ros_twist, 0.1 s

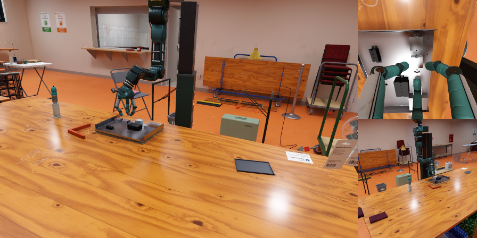R 192 309 79, 2 -2 -100, -72 -69 0, 42, tips 0 -30 153, 25 15 152, -25 15 152. Base. Camera -261 1491 494, 11 -94 -34, -99 -14 5

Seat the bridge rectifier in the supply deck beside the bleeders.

twist: {linear: {x: 0.008, y: 0.013, z: 0.000}, angular: {x: 0.00, y: 0.00, z: -0.09}}
gripper: {position: 0.043}
thumb: {thumb_x: 0.000, thumb_y: 0.000, thumb_z: 0.000}
index: {index_x: 0.000, index_y: 0.000, index_z: 0.000}
middle: {middle_x: 0.000, middle_y: 0.000, middle_z: 0.000}
cmd_vel: {linear: {x: 0.000, y: 0.000}, angular: {z: 0.00}}
